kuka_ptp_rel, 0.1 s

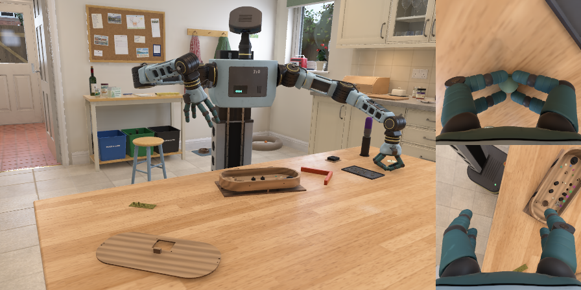R joints 80 73 -69 107 111 -100 6, 404 -291 1000, -17 29 -94, 87 50 0, 112, tips 19 -66 131, 19 66 131, -19 66 131, -19 -66 131. L joints 54 66 -72 56 87 -69 47, 462 556 752, 0 0 -100, -53 -85 0, 5, tips 19 13 108, 19 -8 108, -19 -11 108, -19 11 108. Torso joints 667. Base. Camera 1655 -577 1228, -93 26 -25, 27 96 2

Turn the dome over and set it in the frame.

R: PTP_REL {A1 -0.02, A2 0.12, A3 0.01, A4 0.09, A5 0.03, A6 0.03, A7 -0.04}
L: PTP_REL {A1 0.24, A2 0.62, A3 0.14, A4 0.96, A5 -0.11, A6 -0.46, A7 0.39}
L: GRIP(0.0)
L: SET_index({index_x 0.0, index_y -1.0, index_z 1.0})
